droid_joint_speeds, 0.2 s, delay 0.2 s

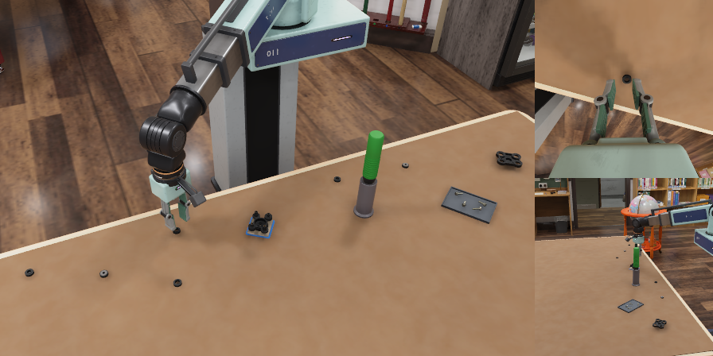R joints 49 76 61 70 1 -75 -72, 432 -428 40, 1 1 -100, 40 -92 0, 28. Torso joints 685. Base. Camera 1267 -573 879, -69 30 -66, 40 92 0

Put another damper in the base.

[0.01, 0.00, -0.001, -0.001, 0.00, 0.00, -0.01, 0.71, 0.000, 0.000, 0.000, 0.00]
